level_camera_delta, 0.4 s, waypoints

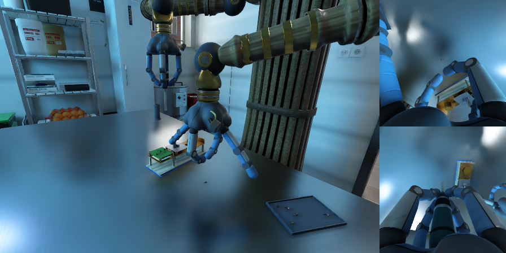R -103 56 748, 0 100 0, 3 0 -100, 25, tips 0 -21 178, 21 0 178, 0 23 178, -23 -1 178. L 51 262 471, 0 100 0, -66 0 -75, 8, tips 0 14 163, 145 0 158, 0 -14 163, -146 0 157. Base. Camera 345, 0 32 95, 100 -1 0

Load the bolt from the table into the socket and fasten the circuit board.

R500499500500500500485t496527482i463499472m500460470r541499469 L494500499499450500501t500500500i500500500m500500500r500500500
